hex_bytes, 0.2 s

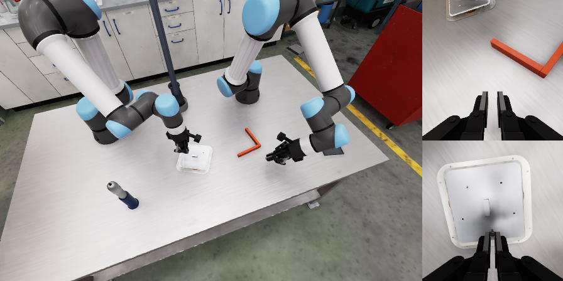R -147 743 484, 10 99 -3, -28 -1 -96, 5. L 244 754 441, -67 73 14, 37 17 91, 12. Camera 829, -3 81 58, 100 4 0

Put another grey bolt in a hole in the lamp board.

71B7E3899800800800FF072893D6EF7E26778D6DC0
